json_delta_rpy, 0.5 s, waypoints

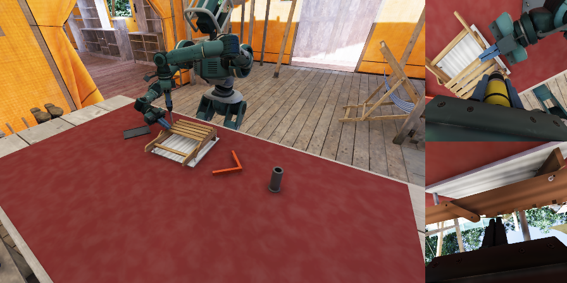R 519 44 98, 0 93 -37, -100 0 0, 2. L 470 26 211, 1 0 -100, -71 -71 0, 34. Base. Camera 1087 734 598, -67 -48 -57, -57 82 -2

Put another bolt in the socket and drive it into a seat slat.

{"right": {"position": {"x": 1.1, "y": 0.4, "z": -10.1}, "rotation": {"roll": -0.2, "pitch": 0.1, "yaw": -0.1}, "grip": 0.03}, "left": {"position": {"x": 0.0, "y": 0.0, "z": -4.3}, "rotation": {"roll": -0.1, "pitch": 0.1, "yaw": 0.0}, "grip": 0.00}}
